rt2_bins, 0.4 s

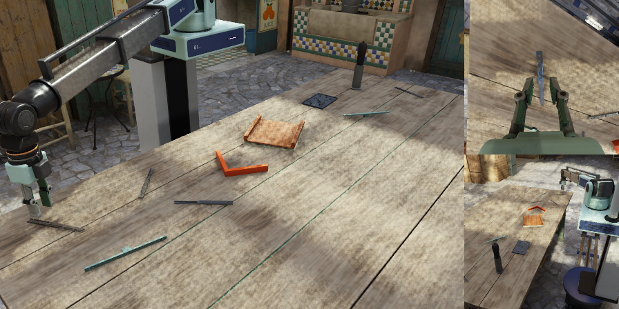R 456 -862 55, 1 1 -100, -47 88 0, 30. Base. Camera 1288 -1081 610, -59 63 -50, 73 68 0

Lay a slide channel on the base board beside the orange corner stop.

0 129 128 121 128 128 128 175 128 128 128
